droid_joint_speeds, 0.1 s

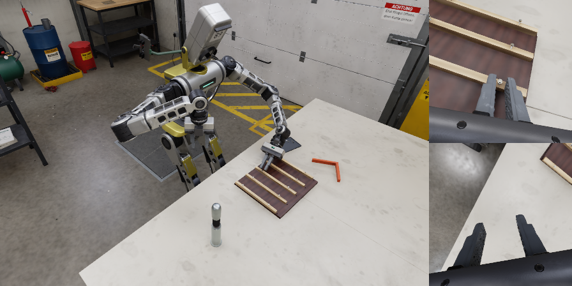R joints 102 72 -76 123 -72 108 -76, 328 -291 308, 0 0 -100, 76 65 0, 44. L joints 52 34 -75 81 -71 44 -67, 471 19 42, 4 -80 -60, -100 -5 -1, 14. Torso joints 399. Base. Camera 929 -897 1011, -51 59 -63, 76 65 0

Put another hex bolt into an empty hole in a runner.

[0.00, 0.00, 0.00, 0.01, 0.00, 0.00, 0.01, 0.60, 0.10, 0.15, 0.01, 0.22, -0.02, 0.04, 0.17, 0.87, 0.000, 0.000, 0.000, 0.00]
